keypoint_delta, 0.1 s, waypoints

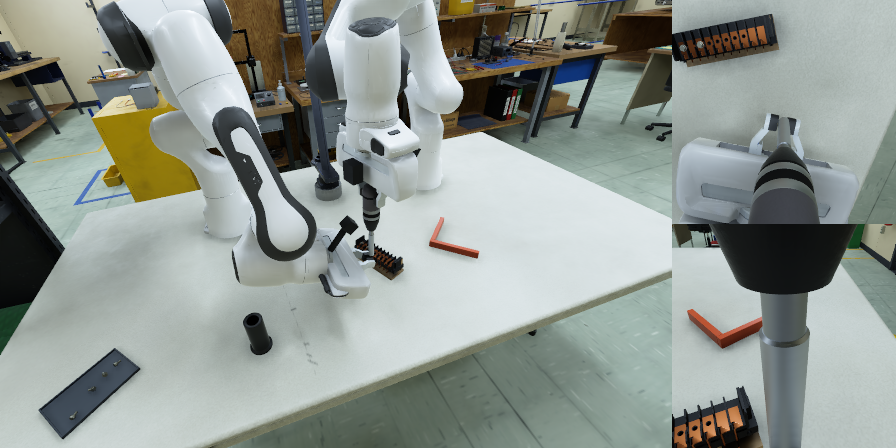R 35 480 521, 91 28 30, 31 0 -95, 10. L 47 316 525, -1 100 -1, 52 0 -86, 35. Camera 1360, -4 59 81, 100 7 0

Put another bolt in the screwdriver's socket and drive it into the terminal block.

R500499501499502504502502494 L500498500482500529518500469
